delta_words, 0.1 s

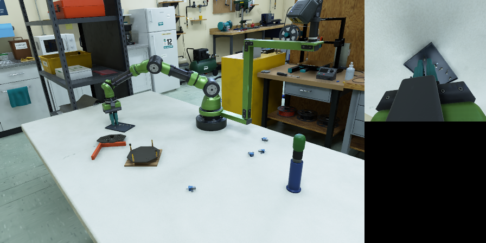R -431 567 1410, 0 100 0, 85 0 53, 11. Camera 590, -2 38 92, 100 6 0

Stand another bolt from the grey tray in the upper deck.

R down 7
